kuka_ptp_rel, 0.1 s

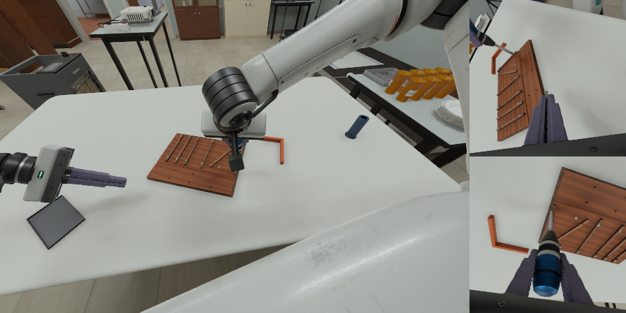R joints 122 26 -117 124 -102 81 -60, 460 -146 159, 49 -23 -84, 41 91 0, 38. L joints 42 48 -32 82 106 -90 55, 481 209 87, -7 -77 -64, -60 54 -59, 2. Torso joints 286. Base. Head -20 50. Camera 142 -26 491, 60 -22 -77, -34 -94 0

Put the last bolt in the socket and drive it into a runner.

R: GRIP(27.4)
L: PTP_REL {A1 -0.87, A2 -0.86, A3 0.15, A4 0.09, A5 1.27, A6 1.06, A7 3.52}
L: GRIP(0.0)
